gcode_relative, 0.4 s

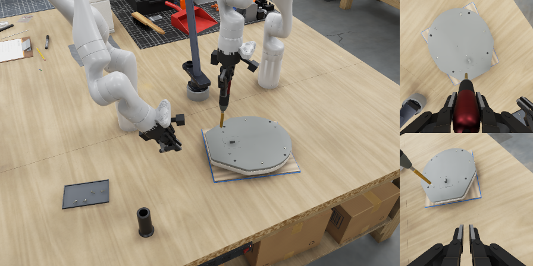R 402 -273 922, 2 53 -85, 90 -38 -21, 10. L 325 -53 1025, 1 -6 -100, 70 -71 5, 34. Camera 1199 -571 1741, -67 32 -67, 44 90 0

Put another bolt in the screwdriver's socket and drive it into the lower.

T1 G91 G1 X-4.9 Y-22.8 Z-5.7 A-1.9 B7.1 C-14.2 S10.0
T2 G91 G1 X-12.2 Y7.4 Z-27.9 A1.9 B0.2 C-0.1 S19.6
